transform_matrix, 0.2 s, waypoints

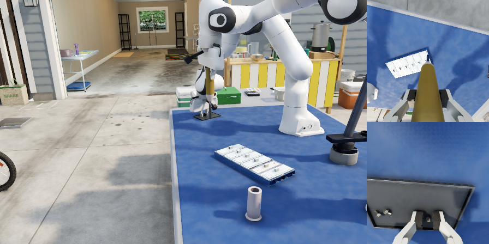R 496 -659 777, 0 0 -100, 82 57 0, 15. L 539 -104 1118, 1 -1 -100, 21 -98 1, 35. Camera 710 1047 1322, -5 -94 -33, -100 6 -3
right matrix: -0.572 0.820 0.002 0.496 0.820 0.572 0.001 -0.659 -0.001 0.002 -1.000 0.777; gripper: 0.015
left matrix: 0.979 0.205 0.006 0.539 0.205 -0.979 -0.005 -0.104 0.004 0.006 -1.000 1.118; gripper: 0.035

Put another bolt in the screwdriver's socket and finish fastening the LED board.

right matrix: -0.701 0.713 0.000 0.506 0.713 0.701 0.001 -0.670 0.001 0.001 -1.000 0.803; gripper: 0.013
left matrix: 0.978 0.206 0.003 0.539 0.206 -0.978 -0.003 -0.104 0.002 0.004 -1.000 1.119; gripper: 0.025
